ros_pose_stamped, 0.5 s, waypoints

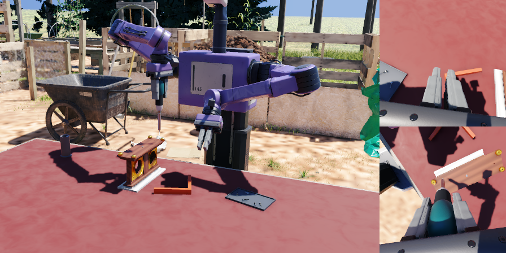R 447 -73 317, 1 1 -100, 98 -18 1, 35. L 493 134 164, 74 11 -67, 14 -99 -1, 11. Base. Camera 1642 650 593, -86 -43 -27, -45 89 2
right_pose: {position: {x: 0.4473, y: -0.0729, z: 0.3167}, orientation: {x: -0.768, y: -0.640, z: -0.005, w: 0.001}}
right_gripper: {position: 0.0346}
left_pose: {position: {x: 0.4926, y: 0.1336, z: 0.1636}, orientation: {x: -0.911, y: -0.062, z: -0.406, w: 0.032}}
left_gripper: {position: 0.0111}
base: {forward: 0.0000, left: 0.0000, turn_left: 0.000}

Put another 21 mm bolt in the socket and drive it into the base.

right_pose: {position: {x: 0.4317, y: -0.1065, z: 0.3083}, orientation: {x: -0.768, y: -0.640, z: -0.001, w: 0.000}}
right_gripper: {position: 0.0248}
left_pose: {position: {x: 0.4919, y: 0.1782, z: 0.1591}, orientation: {x: -0.973, y: -0.003, z: -0.230, w: 0.005}}
